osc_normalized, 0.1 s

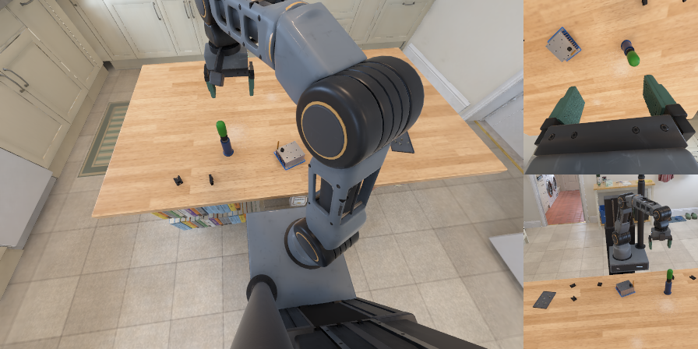R 446 193 337, 0 0 -100, 2 100 0, 94. Base. Camera 3 160 654, 47 -5 -88, -11 -99 0

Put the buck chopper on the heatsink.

[-0.005, 0.009, 0.000, 0.000, 0.000, 0.000, -1.00, 0.000, 0.000, 0.000]
